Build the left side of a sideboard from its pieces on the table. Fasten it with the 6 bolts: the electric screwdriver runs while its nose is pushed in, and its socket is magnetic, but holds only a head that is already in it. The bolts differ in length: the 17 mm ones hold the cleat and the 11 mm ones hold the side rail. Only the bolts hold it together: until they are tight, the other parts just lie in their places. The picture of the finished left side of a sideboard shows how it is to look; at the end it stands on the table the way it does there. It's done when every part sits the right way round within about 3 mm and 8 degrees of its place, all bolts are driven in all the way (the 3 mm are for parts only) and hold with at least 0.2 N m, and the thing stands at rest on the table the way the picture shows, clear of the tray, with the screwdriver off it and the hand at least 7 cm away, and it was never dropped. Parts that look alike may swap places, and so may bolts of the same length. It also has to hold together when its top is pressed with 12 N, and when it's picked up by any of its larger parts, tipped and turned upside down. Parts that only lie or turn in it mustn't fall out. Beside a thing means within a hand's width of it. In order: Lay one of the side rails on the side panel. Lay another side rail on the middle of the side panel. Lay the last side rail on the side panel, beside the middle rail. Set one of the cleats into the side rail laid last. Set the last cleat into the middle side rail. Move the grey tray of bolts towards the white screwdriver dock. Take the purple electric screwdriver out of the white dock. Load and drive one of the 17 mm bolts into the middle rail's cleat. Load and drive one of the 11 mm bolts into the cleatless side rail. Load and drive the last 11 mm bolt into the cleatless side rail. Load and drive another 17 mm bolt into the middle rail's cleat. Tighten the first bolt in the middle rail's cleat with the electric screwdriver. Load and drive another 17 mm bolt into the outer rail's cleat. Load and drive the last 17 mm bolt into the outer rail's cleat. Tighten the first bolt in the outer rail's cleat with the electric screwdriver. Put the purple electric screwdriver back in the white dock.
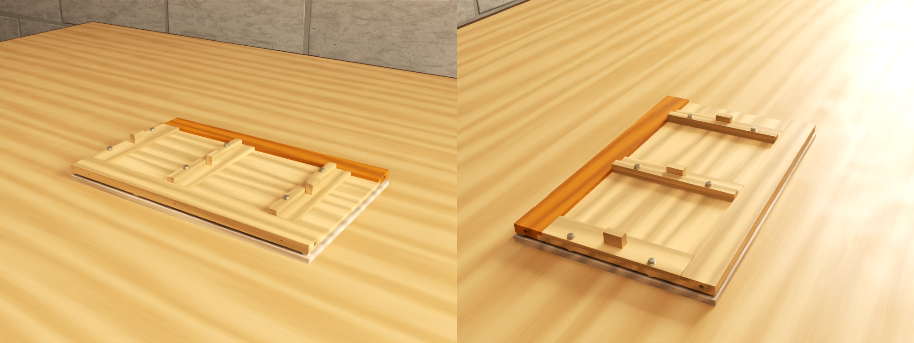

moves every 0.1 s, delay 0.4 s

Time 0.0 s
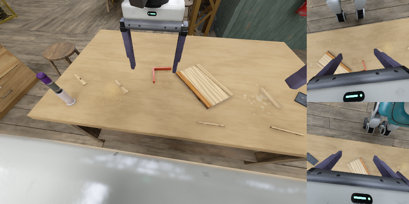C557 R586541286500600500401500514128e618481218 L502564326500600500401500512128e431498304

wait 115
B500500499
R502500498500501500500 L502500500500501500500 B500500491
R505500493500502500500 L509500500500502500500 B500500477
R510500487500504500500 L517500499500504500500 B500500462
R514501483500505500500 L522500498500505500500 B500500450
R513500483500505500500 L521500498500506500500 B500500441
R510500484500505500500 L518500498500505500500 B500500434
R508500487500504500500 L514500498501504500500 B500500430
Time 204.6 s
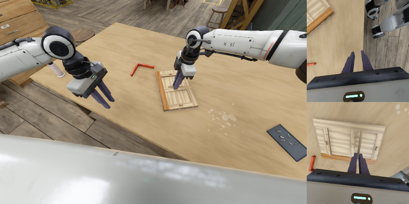C557 R531620353494600502513502401009e582534296 L451605315508600498471501404026e381548281

R500501500500500500500 L499500500
hold
hold
hold
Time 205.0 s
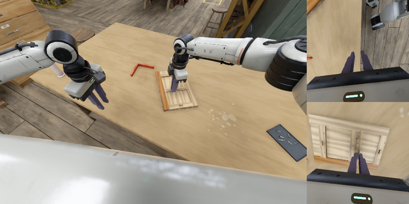C557 R530626353500600501516501401009e576537297 L447607315500600501471501404026e381548281

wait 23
R499501503
R498502507
R497504508
R497506506499501500500
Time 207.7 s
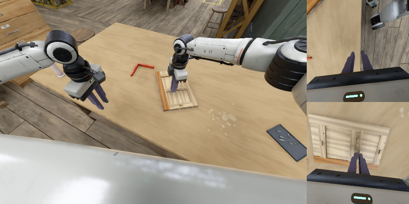C557 R530626353500600501516501401009e576537297 L447607315500600500470500404026e381548281

R498507504
R499507502
R499507501
R500505502
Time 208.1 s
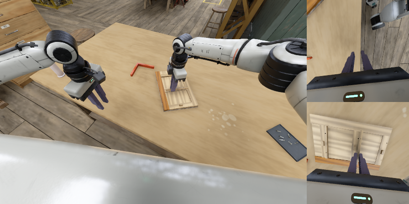C557 R529627356500600500516500401009e571540298 L447607315500600500470500404026e381548281

R500504502
hold
R499502500
R499502501
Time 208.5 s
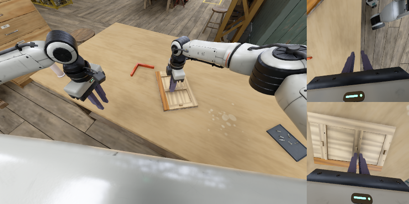C557 R529630357500600499515499401009e569542298 L447607315500600501470500404026e381548281

hold
R498501500
hold
R498502500
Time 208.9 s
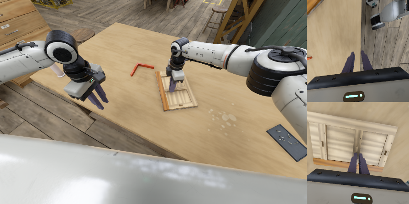C557 R529631357500600500515500401009e568543298 L447607315500600501470500404026e381548281

R499502500
R500502500
hold
R501502500
R500502500
R499502500
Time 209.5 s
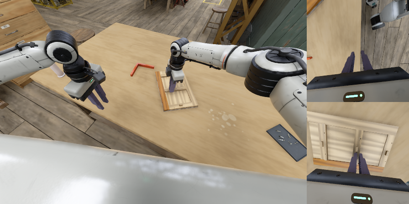C556 R529631358500600500515500401009e568543298 L447607315500600501470501404026e381548281

hold
R498502500
hold
hold
hold
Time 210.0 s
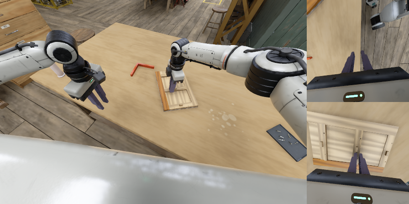C556 R529632358500600500515500401009e568543298 L447607315500600501470501404026e380548281

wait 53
R499501500500500500514
R499500500500500500509
hold
hold
hold
hold
R500500500
R499494501
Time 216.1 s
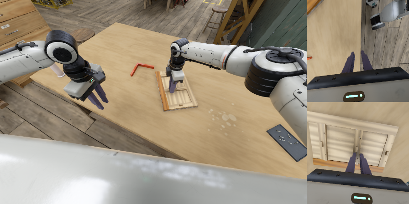C557 R528632357500600500515500401018e568543298 L447607315500600500470500404026e381548281

R499485501500499500540
R503474498500494500540
R511468494500489500540
R525473488500486500540
R539483481499483500540
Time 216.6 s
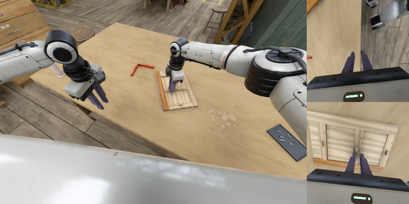C557 R528630358500600500515500401018e568541298 L447607315500600500470500404026e381547281

R545492476499482500540
R544498474499483500534
R545500474499484500500
R546501474499485500500
